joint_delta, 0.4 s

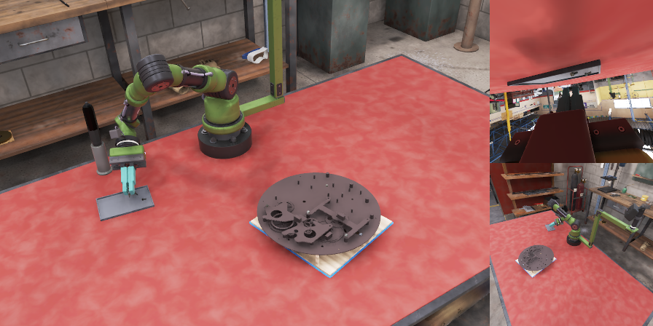R joints 55 57 -54 134 67 125 -25, 100 -354 43, 80 -36 -47, 41 91 -1, 6. Camera 1238 -579 917, -72 37 -59, 50 87 -6

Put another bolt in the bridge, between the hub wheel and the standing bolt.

R400363447495313469521494
